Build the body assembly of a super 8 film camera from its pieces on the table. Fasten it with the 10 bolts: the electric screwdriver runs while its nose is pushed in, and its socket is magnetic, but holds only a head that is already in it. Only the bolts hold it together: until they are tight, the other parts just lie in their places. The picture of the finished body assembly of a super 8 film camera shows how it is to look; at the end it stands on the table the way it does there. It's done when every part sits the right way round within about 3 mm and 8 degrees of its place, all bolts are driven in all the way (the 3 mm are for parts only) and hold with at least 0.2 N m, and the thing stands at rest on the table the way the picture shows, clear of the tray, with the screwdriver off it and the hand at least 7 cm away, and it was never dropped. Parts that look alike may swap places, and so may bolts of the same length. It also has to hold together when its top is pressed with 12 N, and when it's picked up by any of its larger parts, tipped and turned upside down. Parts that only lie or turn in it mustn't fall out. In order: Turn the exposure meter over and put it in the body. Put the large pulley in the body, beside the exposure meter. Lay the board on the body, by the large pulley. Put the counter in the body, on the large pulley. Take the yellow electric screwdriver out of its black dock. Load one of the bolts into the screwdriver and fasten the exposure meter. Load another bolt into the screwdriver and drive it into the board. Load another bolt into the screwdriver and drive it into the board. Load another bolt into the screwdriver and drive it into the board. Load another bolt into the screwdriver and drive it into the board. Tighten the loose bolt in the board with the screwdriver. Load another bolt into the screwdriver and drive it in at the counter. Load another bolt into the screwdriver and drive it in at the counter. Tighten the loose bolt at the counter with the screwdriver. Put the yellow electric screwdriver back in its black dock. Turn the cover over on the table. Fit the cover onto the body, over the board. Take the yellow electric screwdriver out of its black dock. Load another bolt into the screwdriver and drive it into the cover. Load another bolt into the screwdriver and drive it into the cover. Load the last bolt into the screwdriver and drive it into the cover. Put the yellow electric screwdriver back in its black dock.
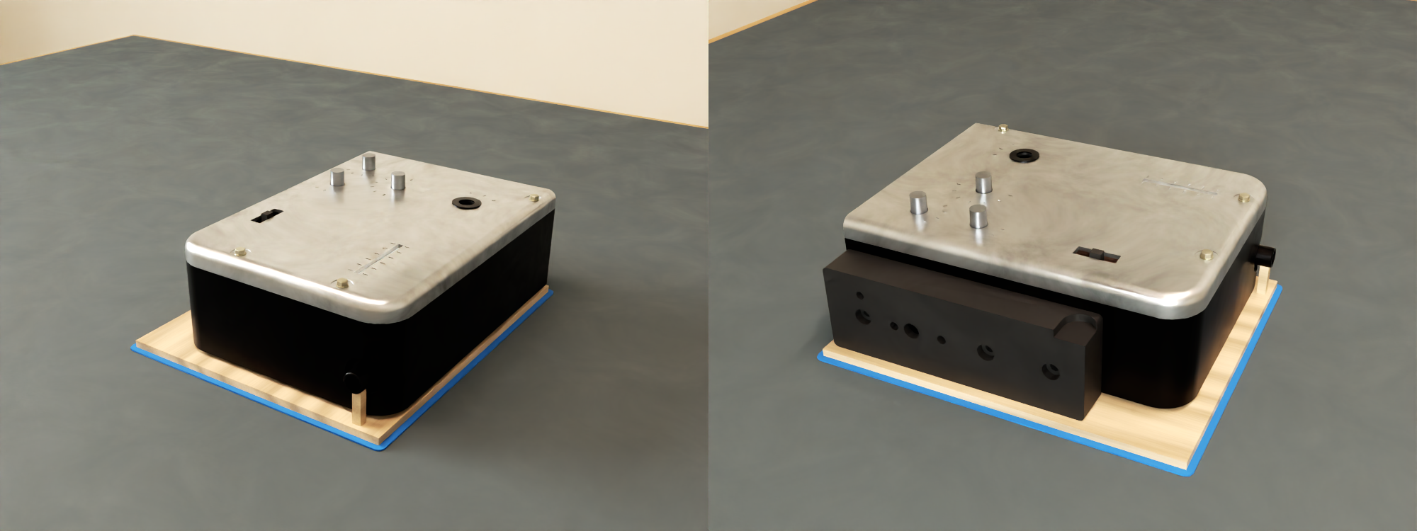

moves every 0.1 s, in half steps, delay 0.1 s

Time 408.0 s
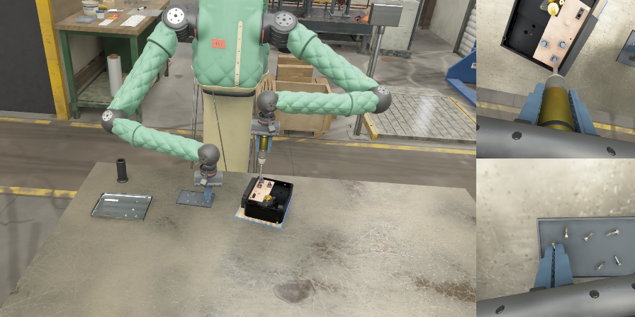C531 R481761599499600501400499494002e374706665 L537711619498600500400498505034e655663660

hold
hold
hold
hold
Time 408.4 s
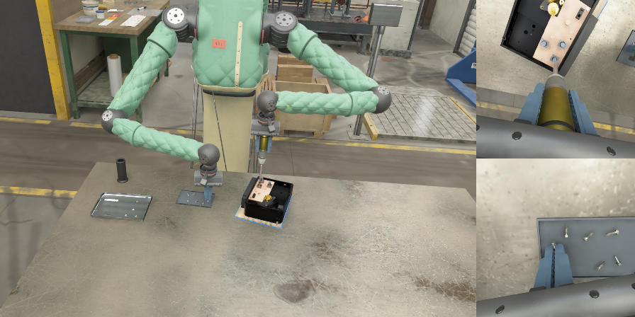C531 R481761599499600501400499494002e374706665 L537711619498600500400498505034e655663660

hold
R498492502500500498500 L499502504
R498486502499498496500 L499498504
R500476500498490489500 L500492502
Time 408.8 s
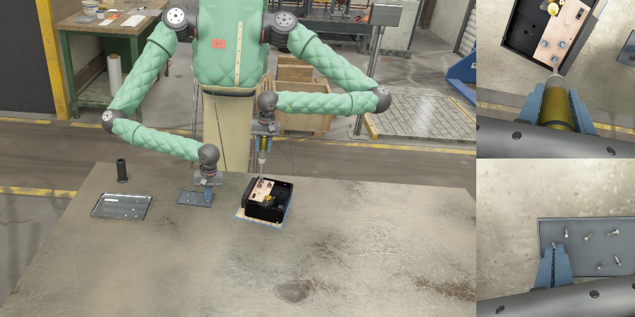C531 R481761599500600501400500494002e374706665 L537711619498600500400498505034e655663660

R502470500497480481500 L500486502
R504466501493470468500 L498478502
R506464503489460460500 L492464501
R505468505486454453500 L480460497
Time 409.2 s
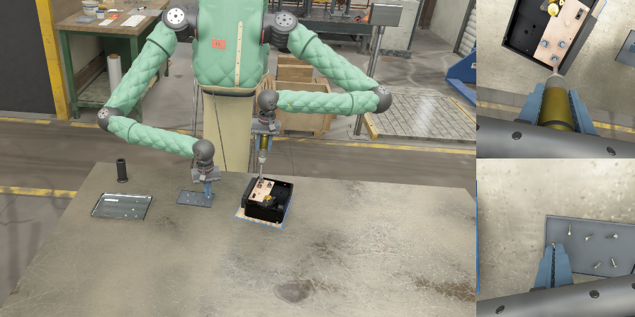C531 R482755598513599499403513480002e368704668 L537709619498600501400498505034e655662659

R505472505480450448500 L471462489
R505478505476452447500 L457470481
R508480503470454448500 L445478477
R506482501466458448500 L438484473
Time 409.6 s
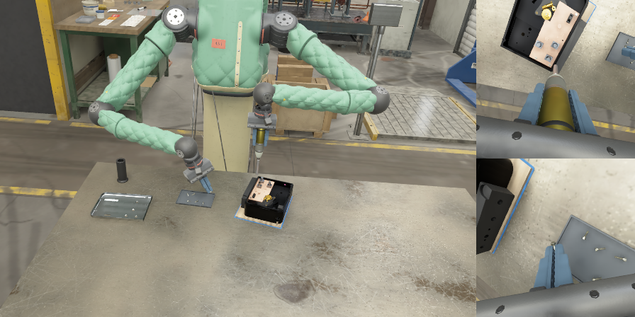C531 R484750599547588496425538446002e357702677 L531702616498600500400498506034e649662653

R506482501464460447500 L434486473
R504480503460464449500 L432486472
R504480503458470450500 L438488473e437504451
R503478505454474450500 L438488471
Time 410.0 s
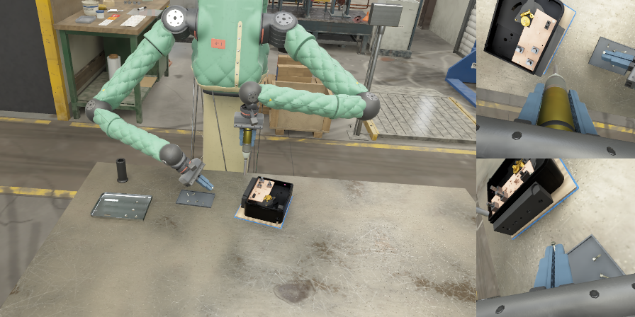C531 R485746599577564495461541418002e351705688 L518700610499600501400499505034e637664643

R503478505451478451500e538566565 L442488472
R507480505453482454500 L442488472
R513482506456486458500 L442492472
R517484505467490468500 L451496480
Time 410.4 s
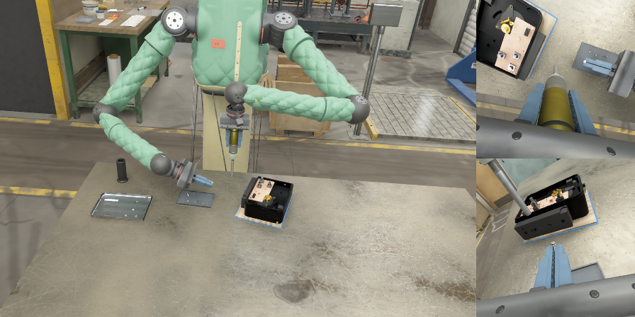C531 R486742599595531494487519403002e356716702 L504698603499600501400499505034e624665633

R522488504478494476500 L460496487
R522490504486496486500 L473496493
R518494503 L484498497
R512494502 L494498499500500500500
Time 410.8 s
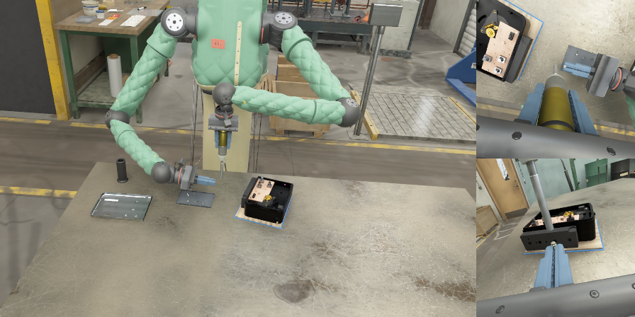C531 R489739599599512494494502400002e365726708 L495698600499600500400499506034e615666629

hold
hold
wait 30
R502498502
R506498501
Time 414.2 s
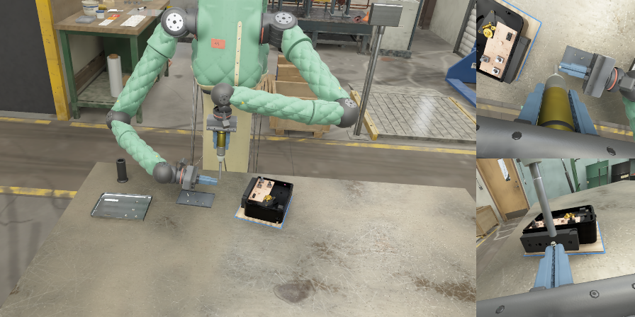C531 R491739599599512495494502400002e366726708 L494699599499600501400499506034e614666628

R512498500
R518496499
R516496499
R510496500
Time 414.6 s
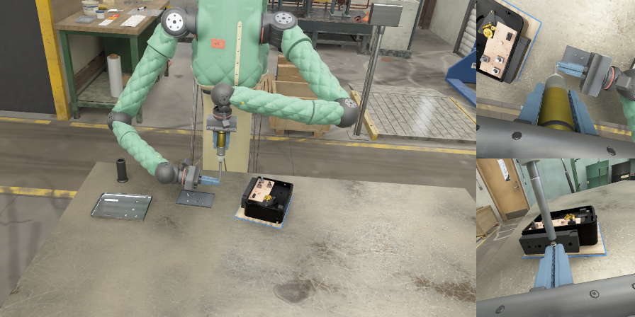C531 R493739599599512495494502400002e367727707 L494699599499600501400499506034e614666628

R506494501
R502490502
R500490502
R500488502
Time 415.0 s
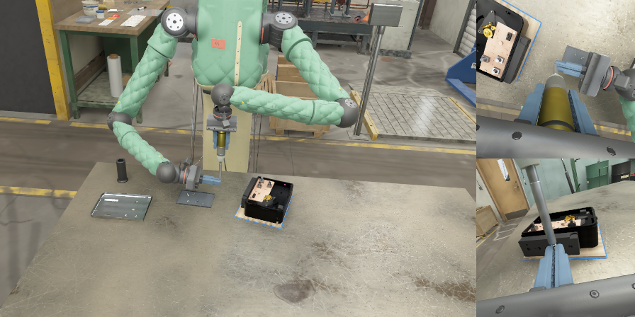C531 R494738599599512495494502400002e368727706 L494699599499600501400499506034e614666628

R500486502
R502484502 L500496502
R502484502
R502484502
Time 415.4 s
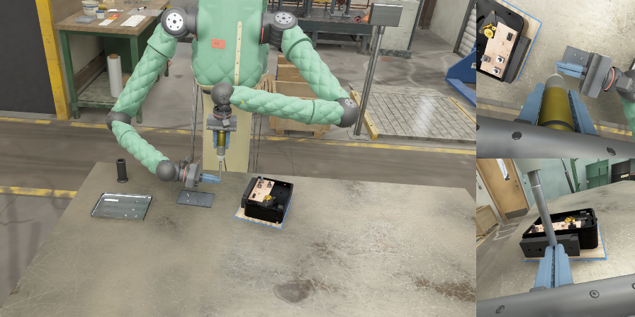C531 R494736599599513494494502400002e367726706 L494698599499600501400499506034e613666628

hold
R504490503
hold
hold
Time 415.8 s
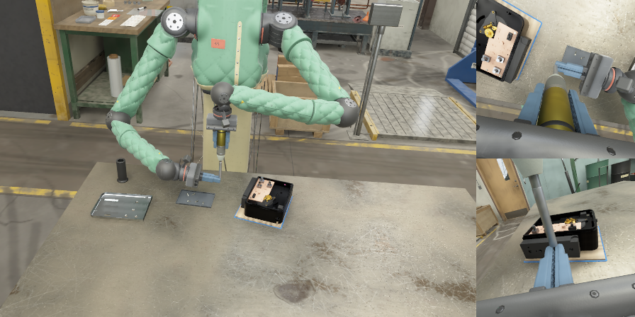C531 R494735599599513494494502400002e366725706 L494698599499600501400499505034e613665628

hold
hold
hold
hold
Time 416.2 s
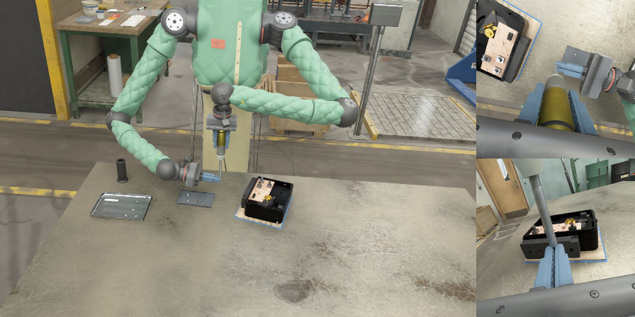C531 R494735599599513494494502400002e367725706 L494698599499600501400499505034e613665628

hold
hold
hold
R502494502498500498514
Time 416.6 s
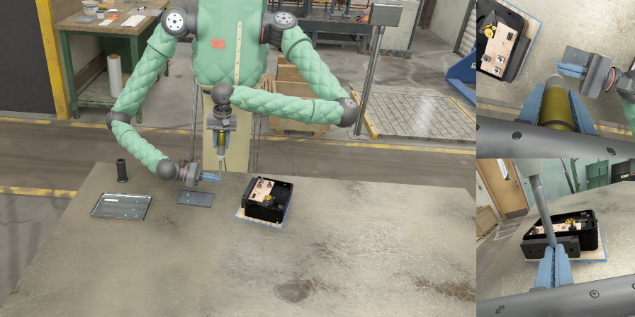C531 R494735599599513494494502400002e367725706 L494698599499600501400499505034e613665628

R502494502498500498512
hold
hold
hold
